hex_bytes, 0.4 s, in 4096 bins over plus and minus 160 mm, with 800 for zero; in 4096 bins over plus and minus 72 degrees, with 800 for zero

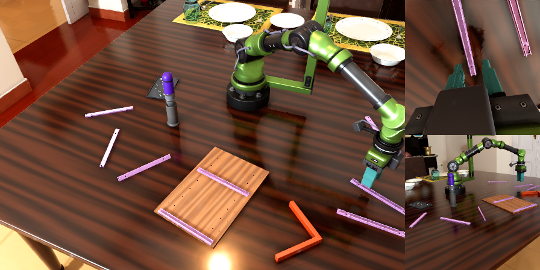R 443 759 626, 0 100 0, -74 0 -67, 34. Camera 819, -3 68 74, 100 4 0

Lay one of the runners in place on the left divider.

8387E58928008007F2B2C
